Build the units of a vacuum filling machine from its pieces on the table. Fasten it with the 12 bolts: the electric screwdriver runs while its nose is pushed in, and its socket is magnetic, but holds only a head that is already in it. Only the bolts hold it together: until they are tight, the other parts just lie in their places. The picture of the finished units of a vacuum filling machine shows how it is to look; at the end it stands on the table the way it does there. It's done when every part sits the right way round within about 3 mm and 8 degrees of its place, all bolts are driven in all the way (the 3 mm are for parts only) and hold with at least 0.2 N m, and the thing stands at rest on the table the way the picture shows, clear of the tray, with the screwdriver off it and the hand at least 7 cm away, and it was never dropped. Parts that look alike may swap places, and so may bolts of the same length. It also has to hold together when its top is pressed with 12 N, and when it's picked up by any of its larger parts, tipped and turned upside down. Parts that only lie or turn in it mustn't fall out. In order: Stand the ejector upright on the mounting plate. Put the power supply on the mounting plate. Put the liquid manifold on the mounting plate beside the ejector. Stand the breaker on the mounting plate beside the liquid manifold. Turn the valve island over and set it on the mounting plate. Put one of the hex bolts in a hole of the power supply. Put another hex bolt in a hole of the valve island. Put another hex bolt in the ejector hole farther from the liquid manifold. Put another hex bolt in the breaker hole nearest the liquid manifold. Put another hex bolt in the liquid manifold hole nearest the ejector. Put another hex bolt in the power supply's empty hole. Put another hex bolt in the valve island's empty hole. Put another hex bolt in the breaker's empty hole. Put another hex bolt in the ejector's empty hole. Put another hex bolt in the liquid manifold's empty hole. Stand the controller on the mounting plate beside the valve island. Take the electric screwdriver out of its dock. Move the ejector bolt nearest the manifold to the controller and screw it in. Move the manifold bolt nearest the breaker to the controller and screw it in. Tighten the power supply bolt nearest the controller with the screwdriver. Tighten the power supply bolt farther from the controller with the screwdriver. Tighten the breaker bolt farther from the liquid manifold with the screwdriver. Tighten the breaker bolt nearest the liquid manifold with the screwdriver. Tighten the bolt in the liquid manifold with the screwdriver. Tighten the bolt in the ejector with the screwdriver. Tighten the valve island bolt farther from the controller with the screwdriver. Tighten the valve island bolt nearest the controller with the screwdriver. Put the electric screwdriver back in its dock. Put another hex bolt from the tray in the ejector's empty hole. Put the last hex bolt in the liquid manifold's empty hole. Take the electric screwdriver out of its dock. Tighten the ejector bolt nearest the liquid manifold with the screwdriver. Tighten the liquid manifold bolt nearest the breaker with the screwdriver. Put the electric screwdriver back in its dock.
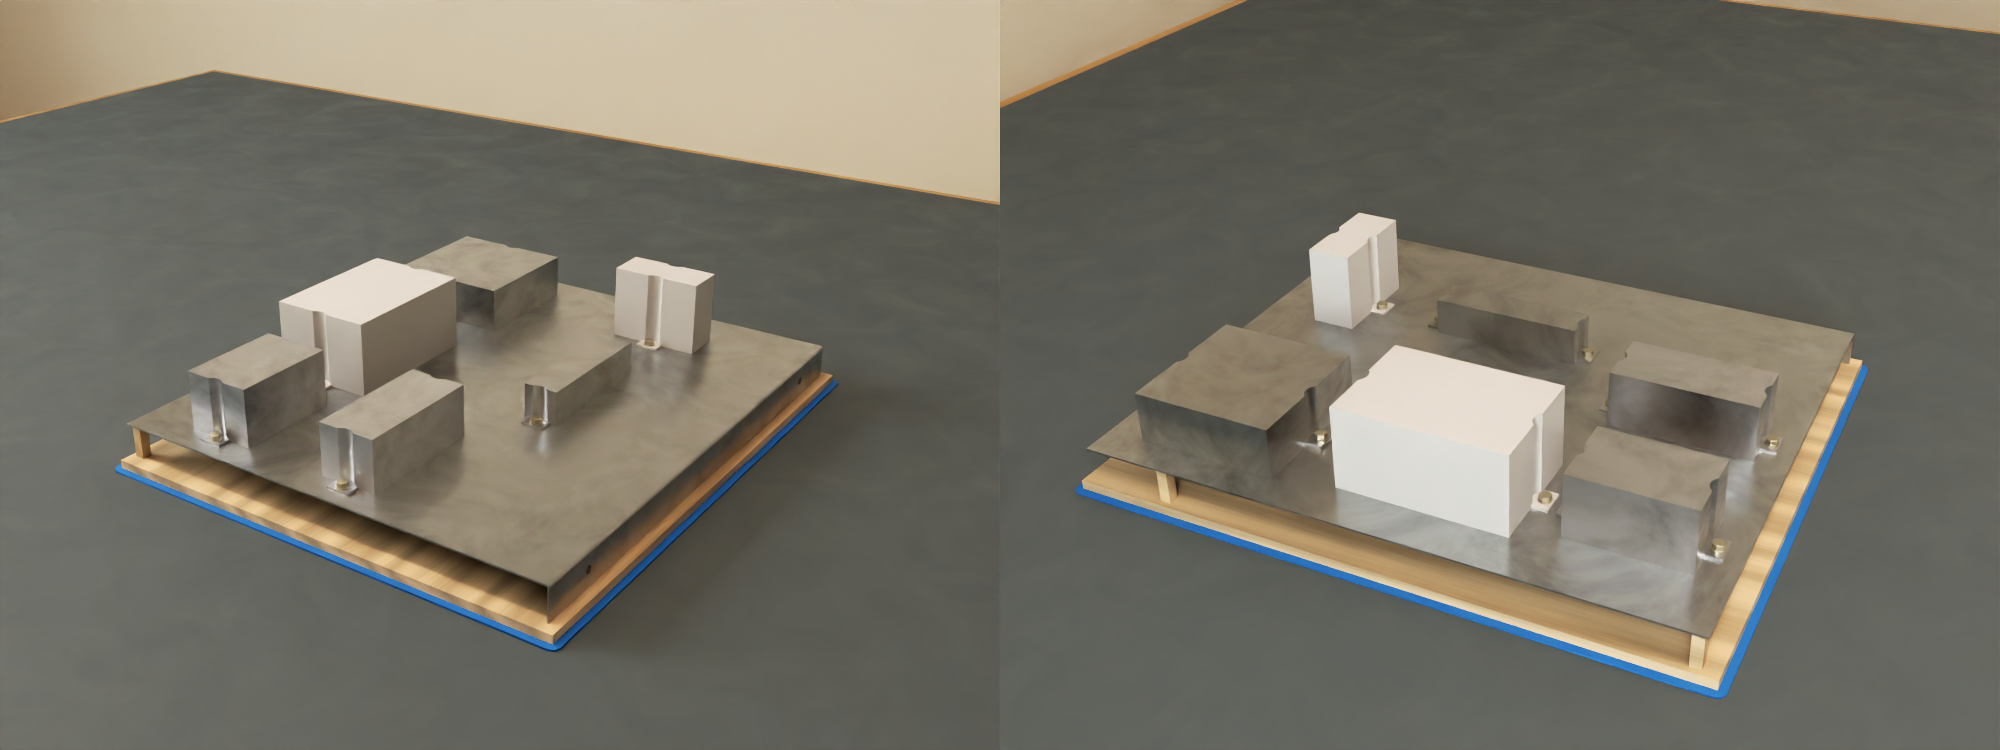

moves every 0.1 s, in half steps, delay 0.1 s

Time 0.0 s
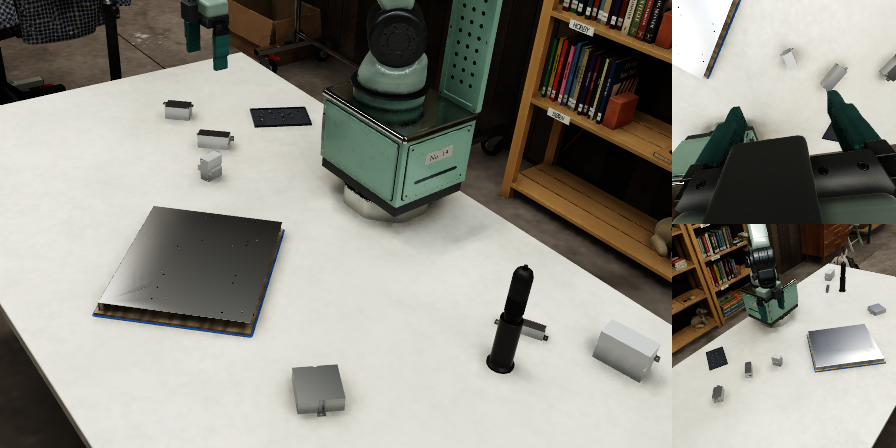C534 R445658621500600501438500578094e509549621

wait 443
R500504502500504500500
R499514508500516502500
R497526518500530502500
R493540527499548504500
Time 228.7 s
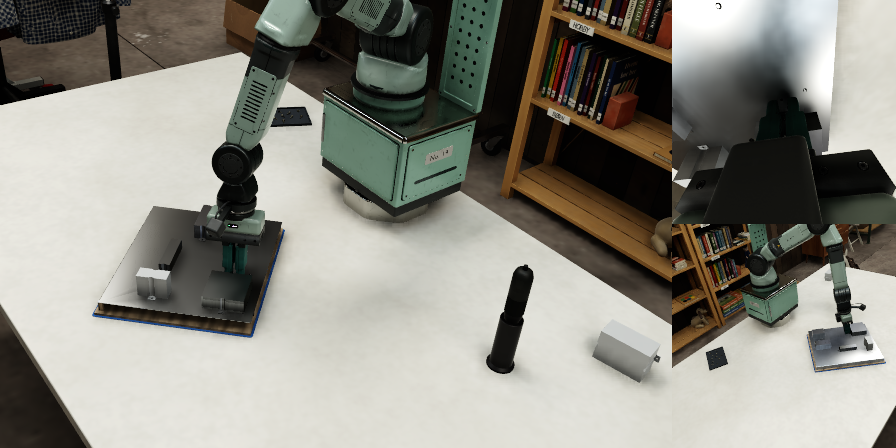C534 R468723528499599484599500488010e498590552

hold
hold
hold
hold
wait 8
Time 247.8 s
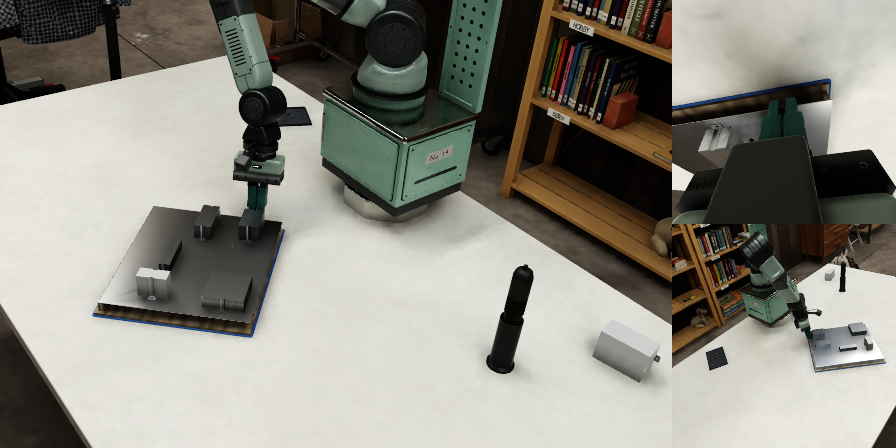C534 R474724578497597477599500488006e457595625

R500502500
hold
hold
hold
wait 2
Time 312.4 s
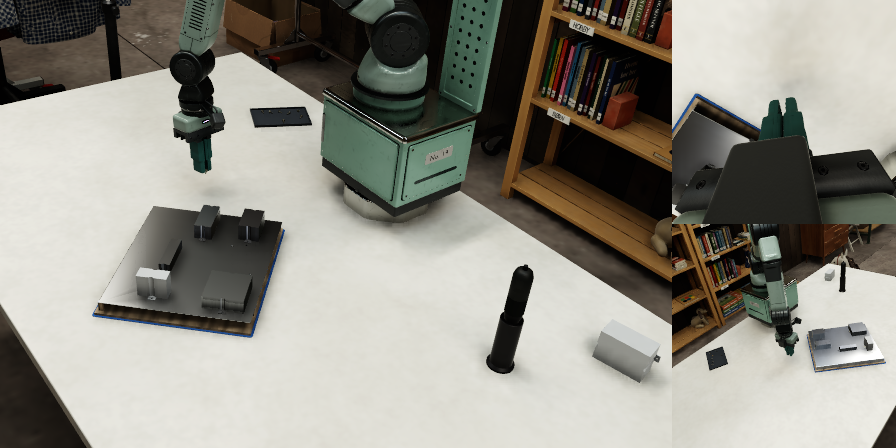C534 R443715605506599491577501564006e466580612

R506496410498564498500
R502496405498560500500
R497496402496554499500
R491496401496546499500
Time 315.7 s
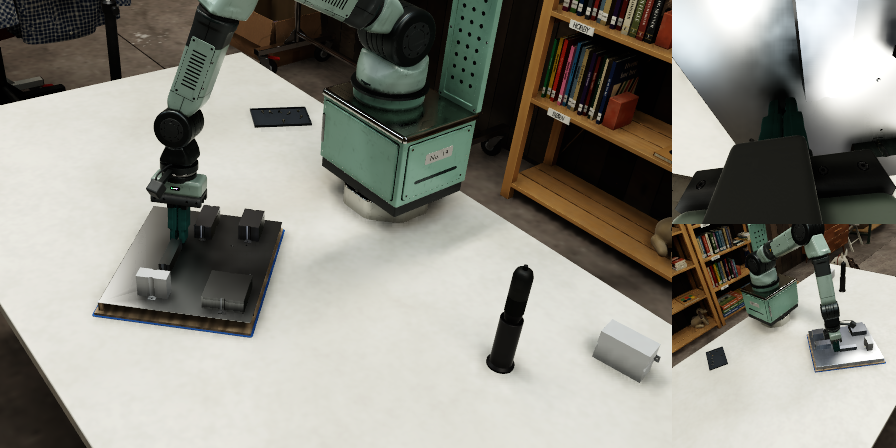C534 R439722554498599486599501487006e475591573

R500504500
R500504500
hold
R500502502
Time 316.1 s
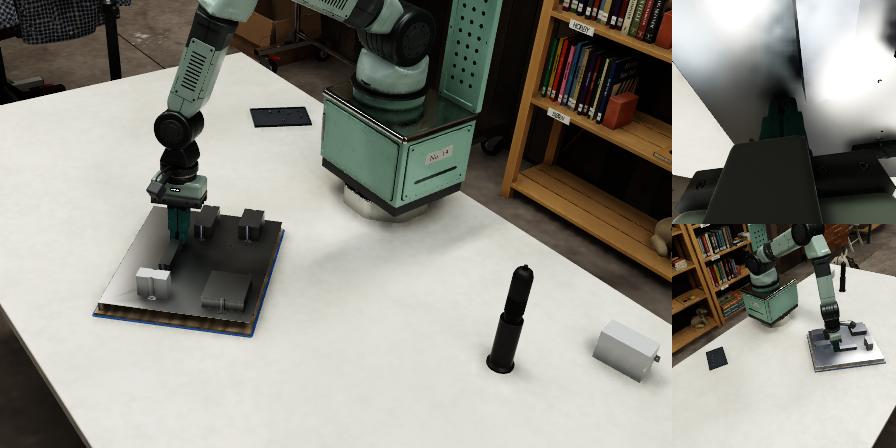C534 R439723554498599486599501487006e474591573

hold
R500504500
hold
R500502500
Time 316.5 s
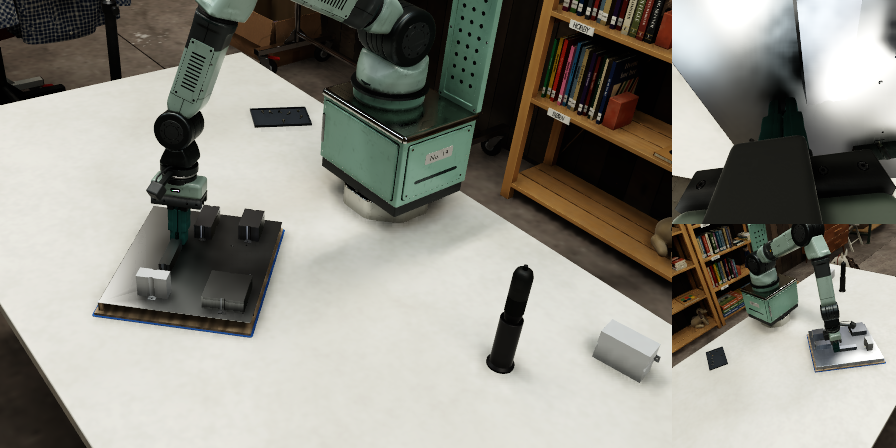C534 R439723554498599486599501487006e474592573

R500502500
hold
hold
hold
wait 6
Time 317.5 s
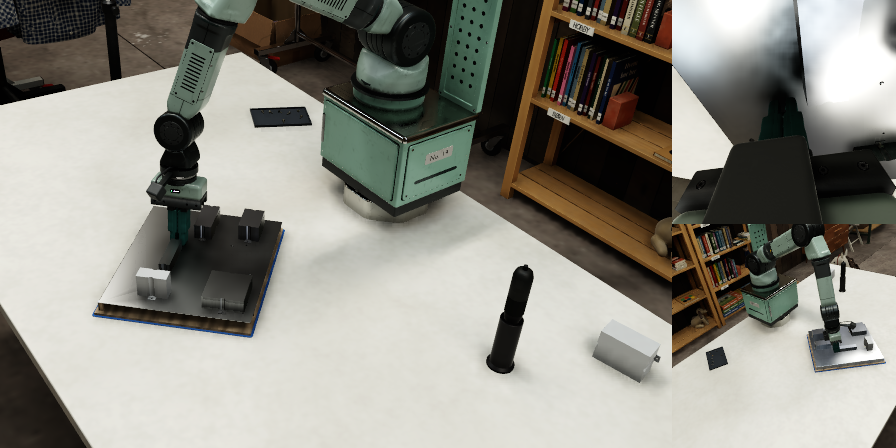C534 R439723554498599486599501487006e474592573

hold
hold
Re503504492
hold
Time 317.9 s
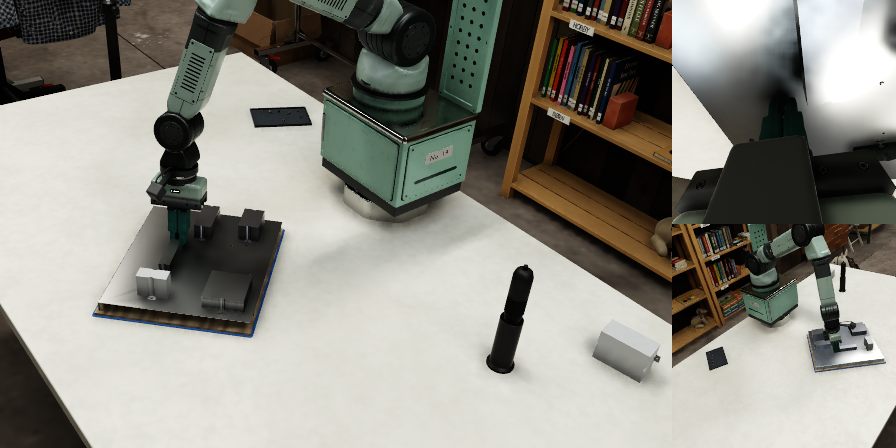C534 R439723554498599486599500487006e474592572

R500502500500500500505
hold
hold
hold
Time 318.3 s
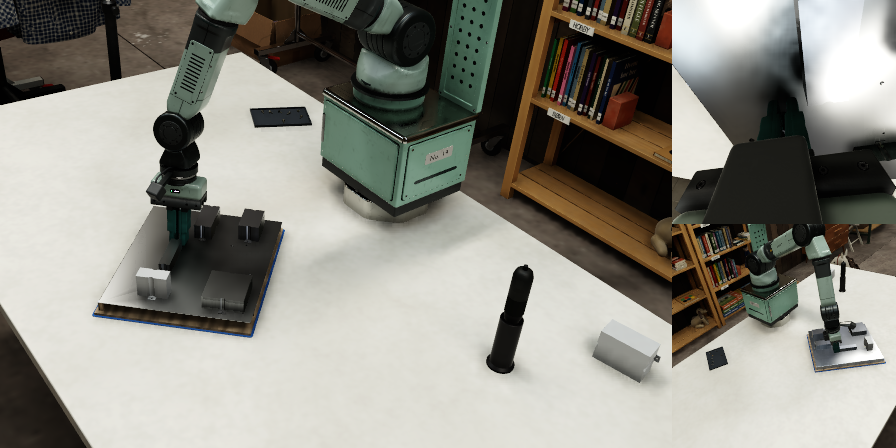C534 R439723554498599486599501487011e475592572

hold
hold
hold
hold
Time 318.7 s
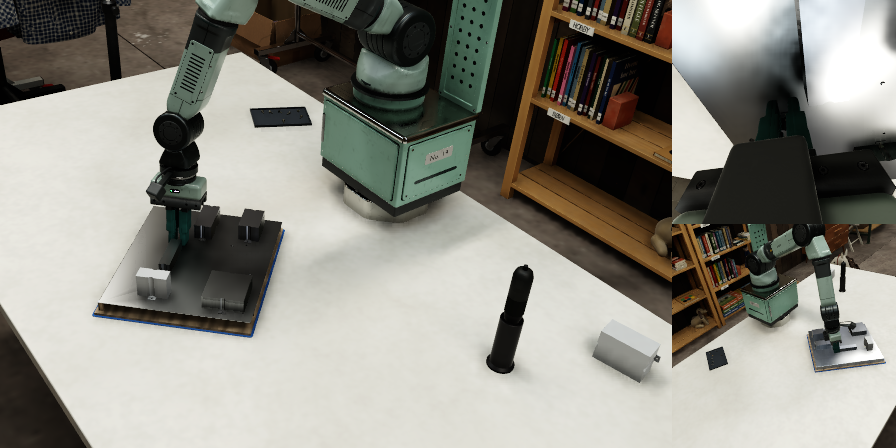C534 R439723554498599486599501487011e475592572

hold
hold
hold
hold
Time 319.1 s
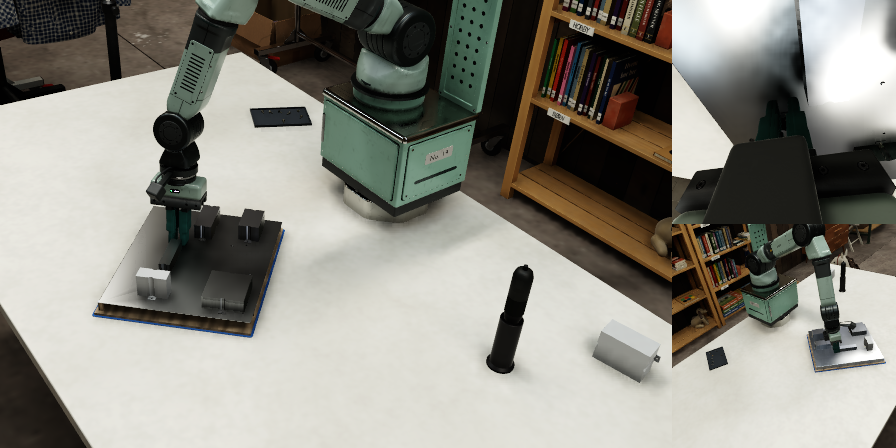C534 R439723554498599486599501487011e475592572

hold
hold
hold
hold
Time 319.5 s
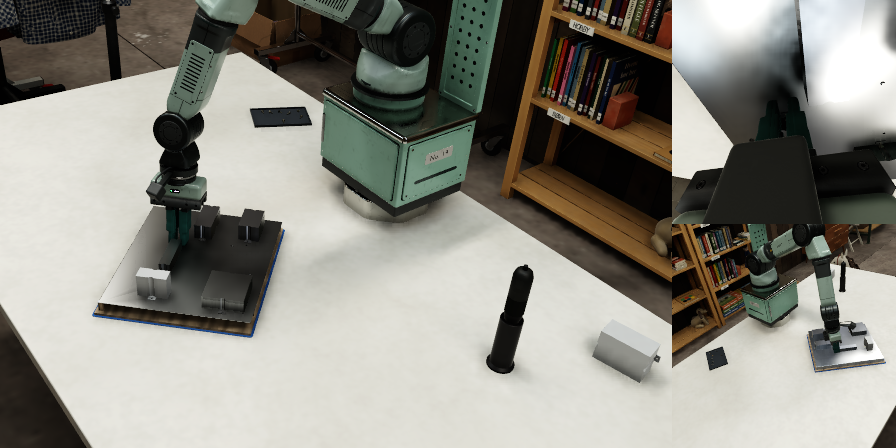C534 R439723554498599486599501487011e475592572

hold
hold
hold
hold
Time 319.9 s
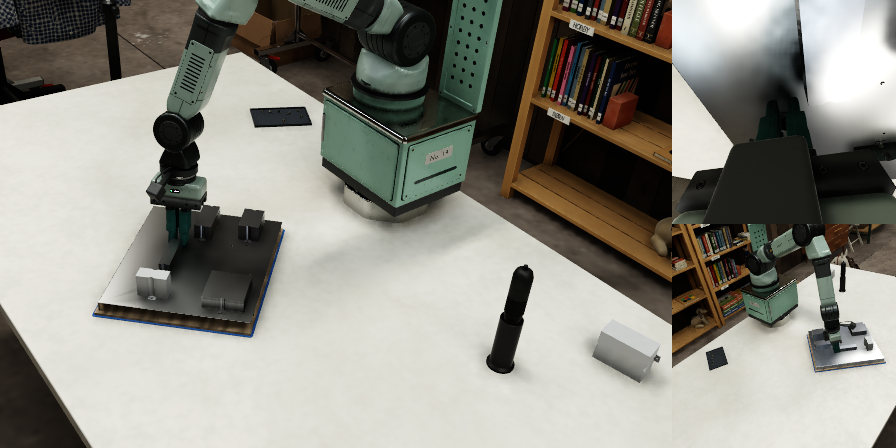C534 R439723554498599486599501487011e475592572

hold
hold
hold
hold
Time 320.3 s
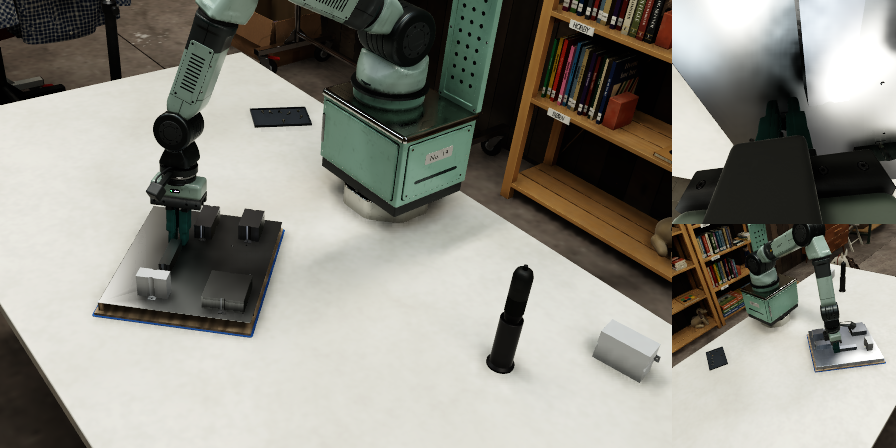C534 R439723554498599486599501487011e475592572

hold
hold
hold
hold
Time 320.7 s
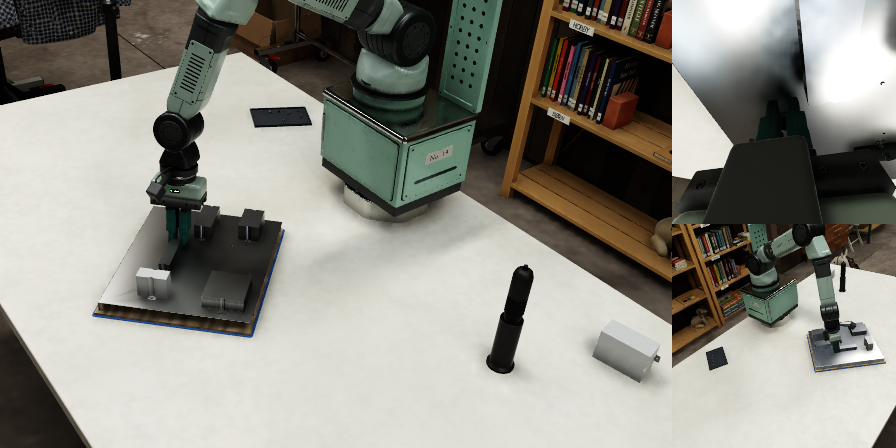C534 R439723554498599486599501487011e475592572

hold
hold
hold
hold
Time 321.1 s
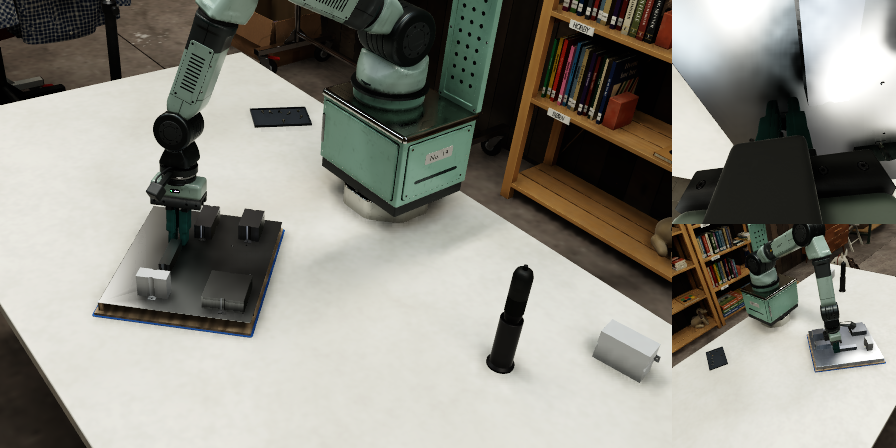C534 R439723554498599486599501487011e475592572

hold
hold
hold
hold
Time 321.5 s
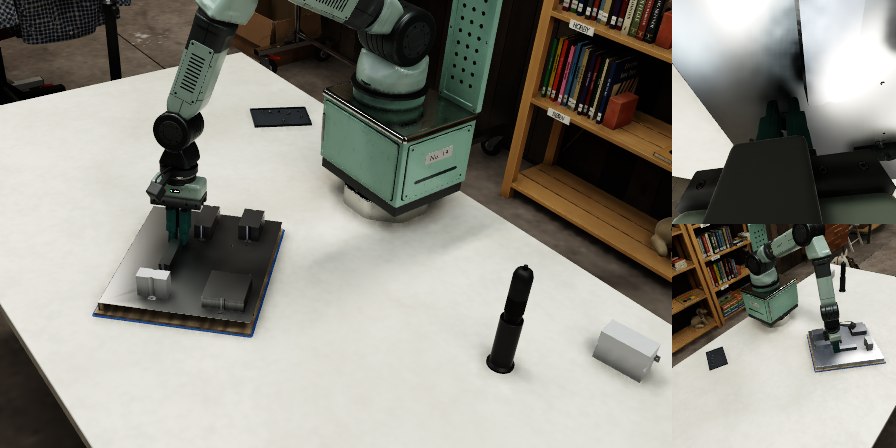C534 R439723554498599486599501487011e475592572

hold
hold
hold
hold
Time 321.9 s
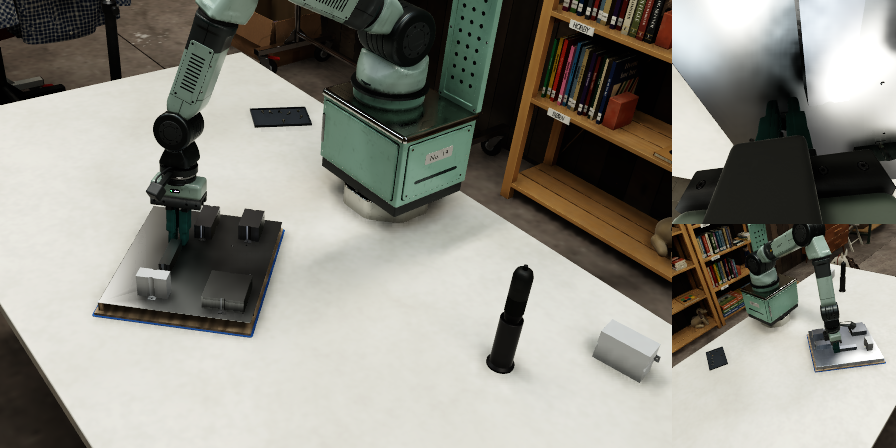C534 R439723554498599486599501487011e475592572

hold
hold
hold
hold
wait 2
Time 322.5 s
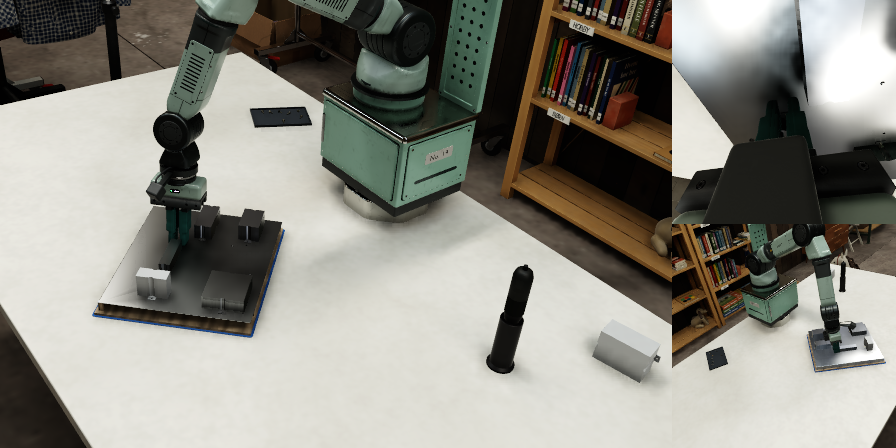C534 R439723554498599486599501487011e475592572

hold
hold
hold
hold
hold
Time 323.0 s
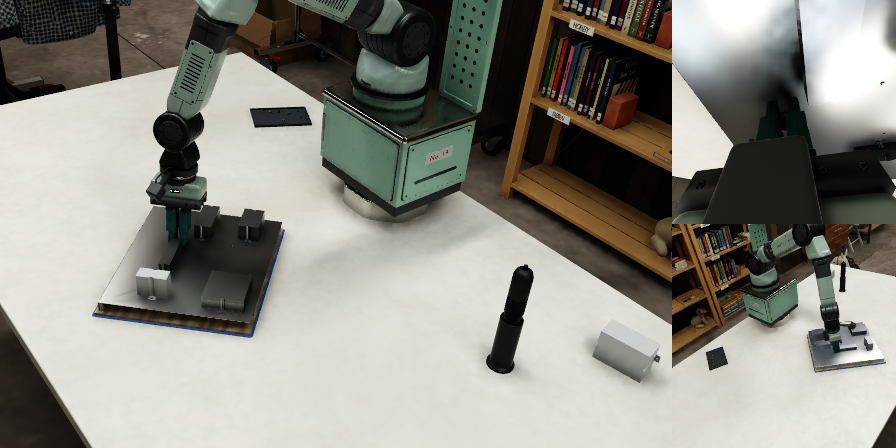C534 R439723554498599486599501487011e475592572

hold
hold
hold
R502492502
R503478507
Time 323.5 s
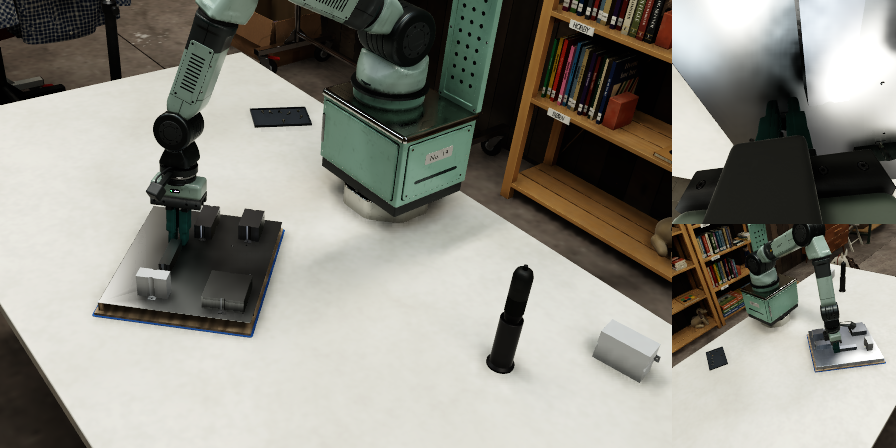C534 R439723554498599486599500487011e475591572

R502462511
R503456519
R504464545500502500500
R507476574502504500500
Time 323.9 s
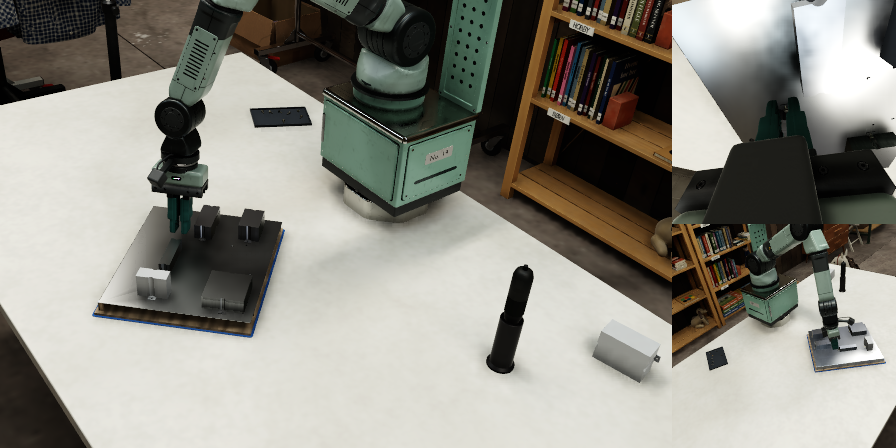C534 R440715558498599486599501487011e477584576

R512490593502504498500
R513498600502504498500
R512500606502504498500
R509500601502502500500
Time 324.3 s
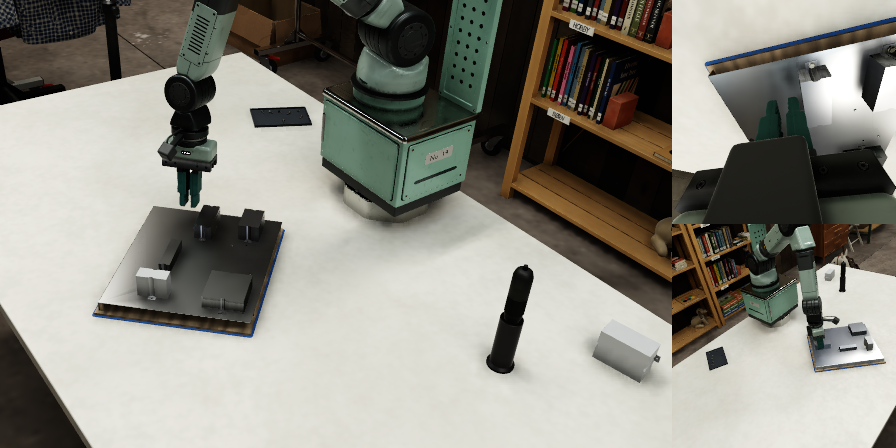C534 R442713578497599487599500484011e473579591

R504502606504502501500
R500502604504500499500
R496502605502496498500
R492502602502494498500
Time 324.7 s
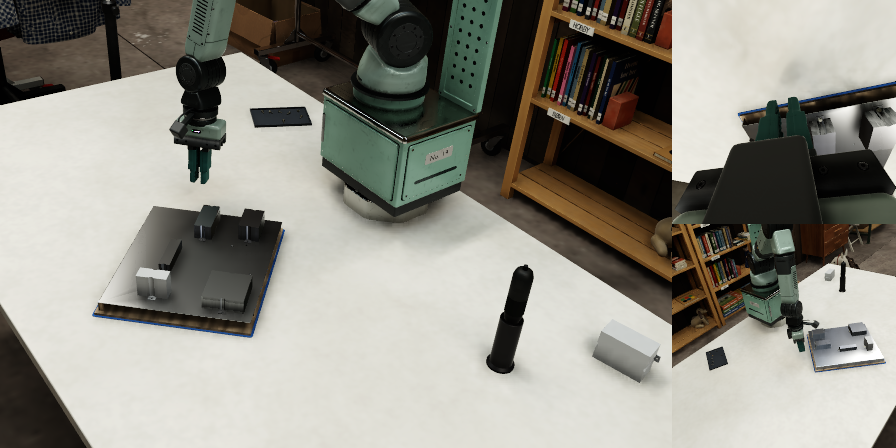C534 R443714601498599489599501484011e469577608

R496502607504494499500
R498502605504494501500
R502500606504492501500
R508500605504492499500
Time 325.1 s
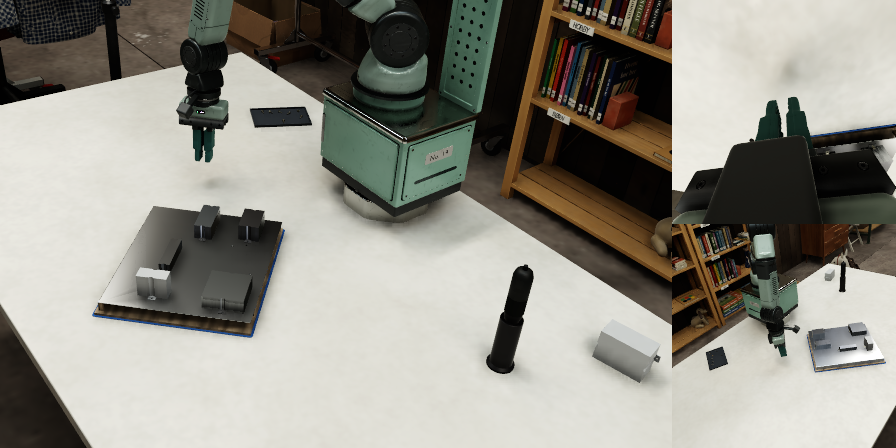C534 R443714624498600491599501489011e468578623

R514500604508492499500
R518500605512494500500
R524500608518494499500
R530502607523494498500
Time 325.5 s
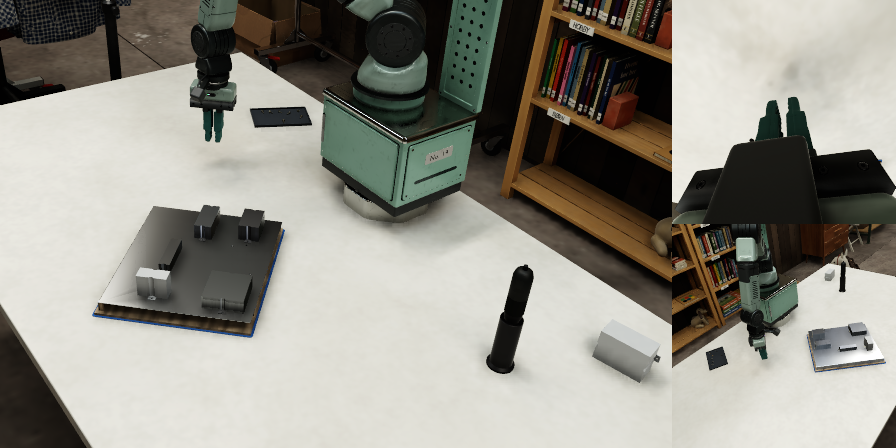C534 R446714646499600498600501494011e468578633

R537502604529496499500
R545502605535500498500
R551500604541502497500
R554498601545506498500
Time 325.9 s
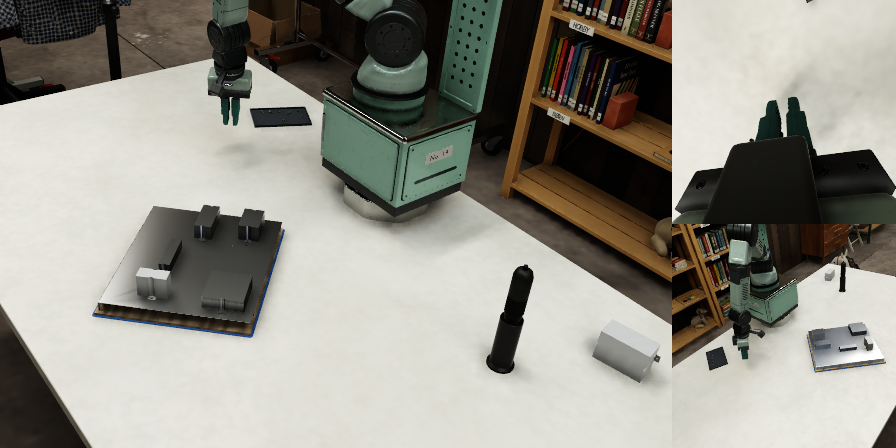C534 R455714669500598520600500496011e466580632

R560498598549508496500
R567496595550512494500
R572494590550518494500
R575492584548522494500
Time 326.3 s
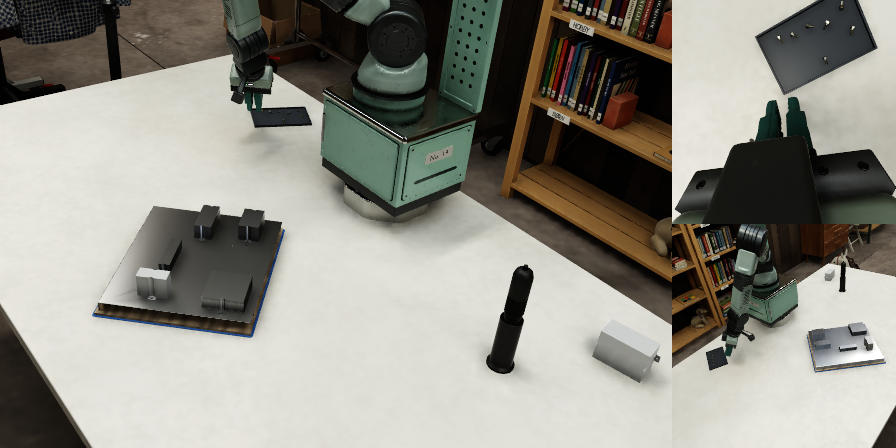C534 R469714690507585552599499489011e458592624

R578492578546524492500
R580496575542528491500
R568510563534524494500
R551526547525518494500
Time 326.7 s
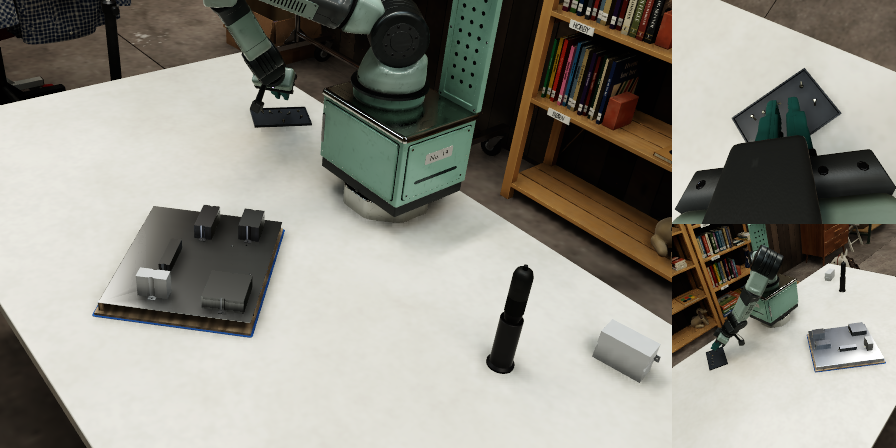C534 R486713707523565573595500470011e450615618

R527532529
R510530514504504499500
R503520505
R500508500
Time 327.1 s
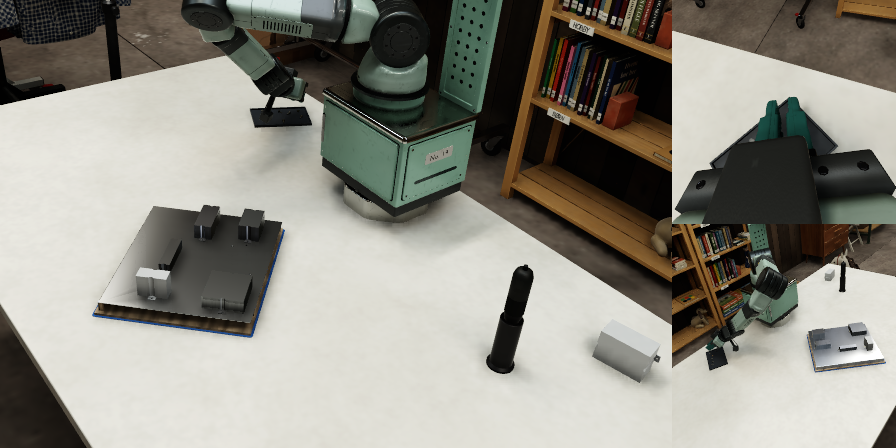C534 R491719712529558576593500464011e448627617

hold
hold
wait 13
R500502502
R503514509500498500500
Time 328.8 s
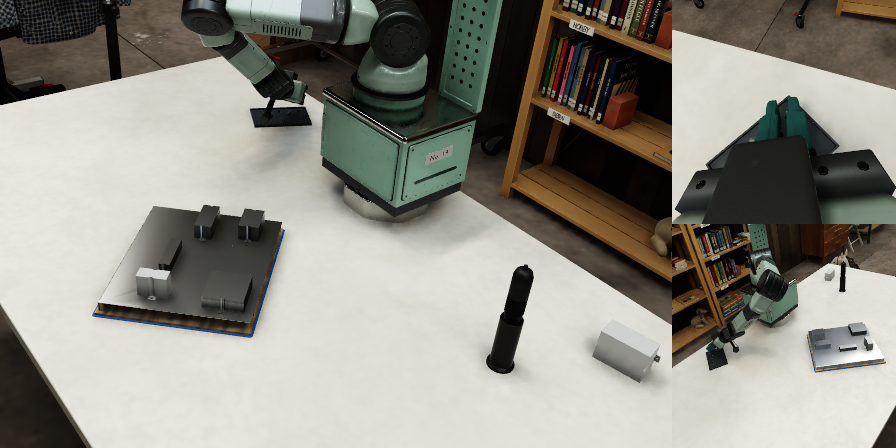C534 R491720712529558576593500464011e448627618

R504526515
R504526513
R503522509
R503516505
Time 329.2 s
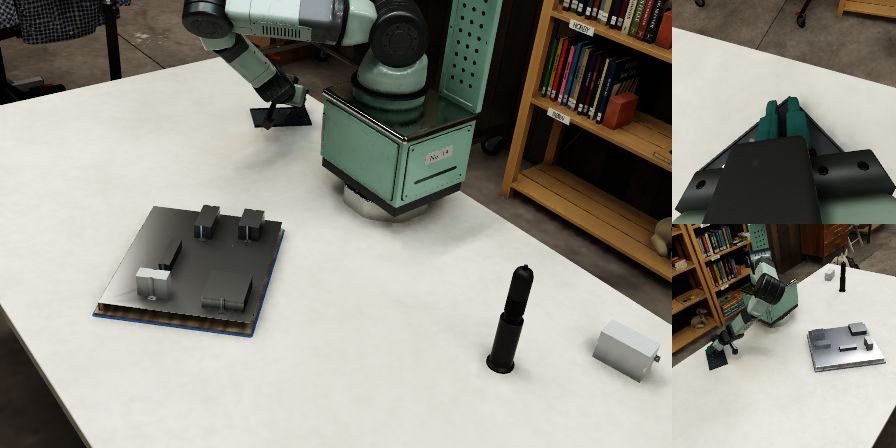C534 R492724715529558576594500465011e447631622

R500512502
hold
hold
hold
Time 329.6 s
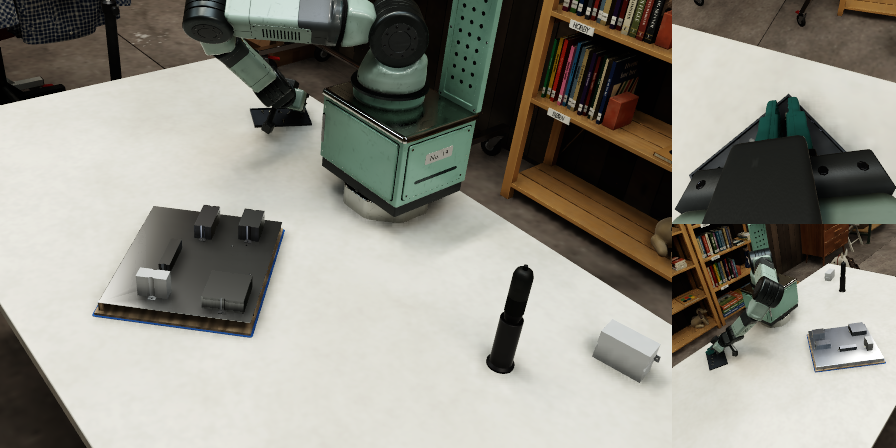C534 R492727715528558576594500465011e447633623

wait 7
R500500500500500498497
R500500500500500498507
R500500500500500500500
R500500500500500502497
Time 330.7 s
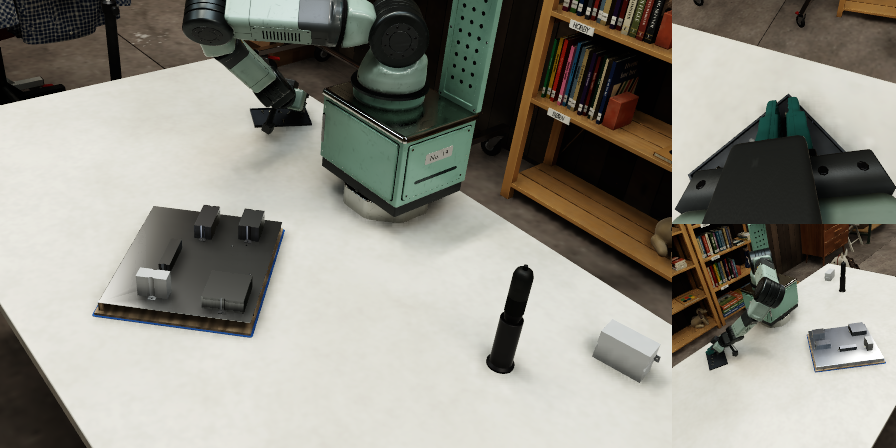C534 R492727715529557577594499465008e447633622

hold
hold
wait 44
R500500500500500500497
R500490500
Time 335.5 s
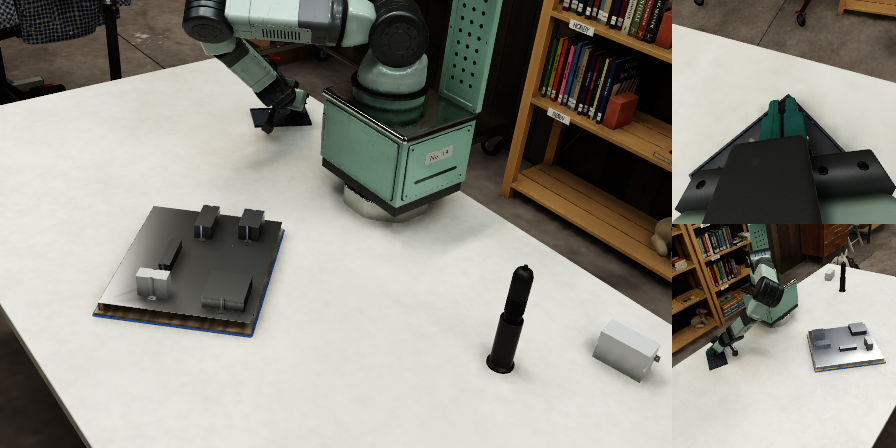C534 R492727715528558576594500465006e447633623

R500474500
R490462490498494500500
R474454477494484499500
R455460458490472500500
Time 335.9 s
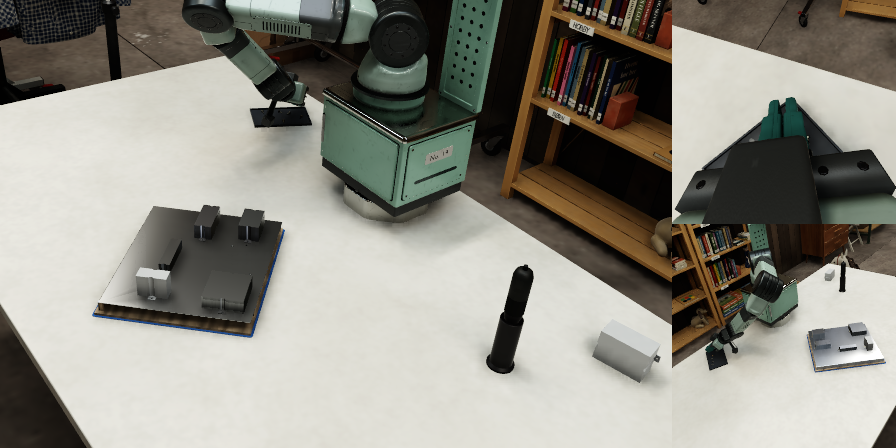C534 R489719713524559577596499470006e448623622

R436476438487462502500
R424486426484454501500
R419488419482450501500
R423488420484452499500
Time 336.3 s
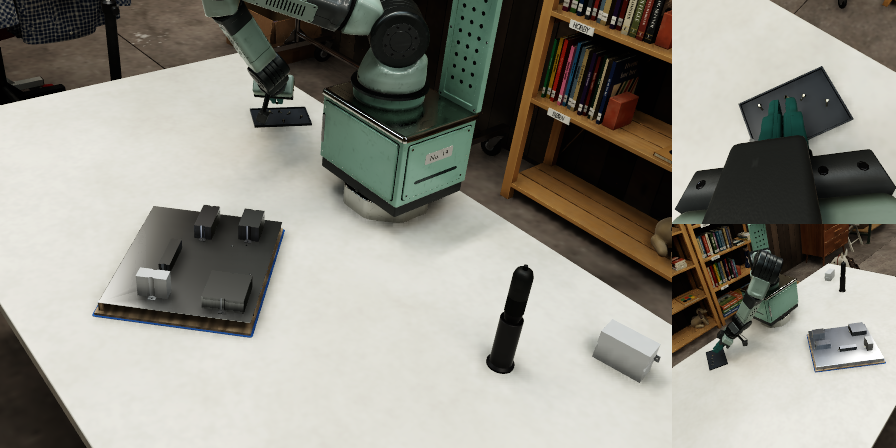C534 R474715698499568573600499503006e452605618

R423490416484452497500
R426492410482450497500
R434492411483450495500
R437492408483450493500
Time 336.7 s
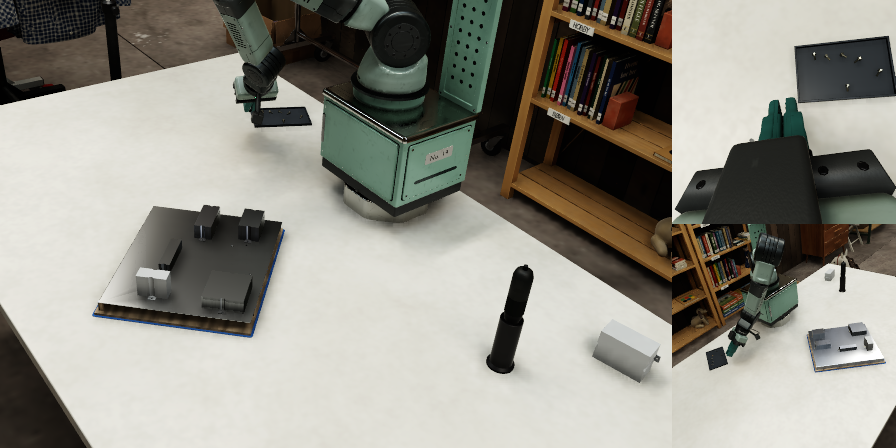C534 R458713679476577559592499539006e458593613

R442494403483450491500
R450496400486450489500
R457496397486450489500
R464496394486450487500
